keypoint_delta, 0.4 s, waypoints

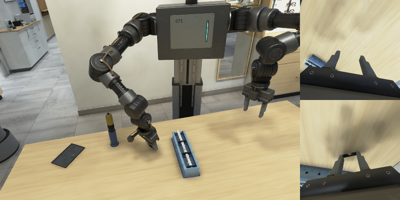R -34 715 748, 19 97 18, -65 -1 76, 39. L 434 517 728, 0 100 0, 60 0 -80, 60. Base. Camera 744, -3 51 86, 100 7 0

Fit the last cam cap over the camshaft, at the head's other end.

R457527466566450567579451552 L500500500
